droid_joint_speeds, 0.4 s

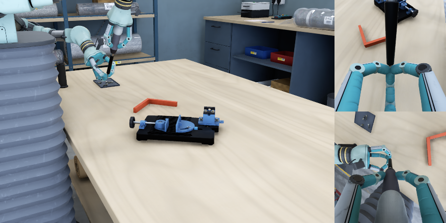R joints 96 15 -91 95 -96 80 -31, 451 85 252, -12 40 -91, -9 -92 -39, 21, tips 0 -19 145, 16 11 146, -15 8 146. L joints 33 58 -50 119 -111 56 -105, 433 148 106, 23 -73 -65, -72 -58 39, 0, tips 0 9 132, 8 -5 132, -6 -3 131. Torso joints 367. Base. Camera 49 -1140 438, 43 84 -34, 89 -46 -1

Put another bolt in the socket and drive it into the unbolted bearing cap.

[0.00, 0.00, 0.00, 0.00, 0.00, 0.00, 0.00, 0.95, 0.000, 0.000, 0.000, -0.001, -0.001, -0.002, 0.000, 0.000, 0.000, 0.00, 0.00, 0.00, 0.00, 0.00, 0.00, 0.00, 0.91, 0.000, 0.017, 0.000, 0.014, -0.010, 0.000, -0.017, -0.012, 0.003, 0.000, 0.000, 0.000, 0.000]
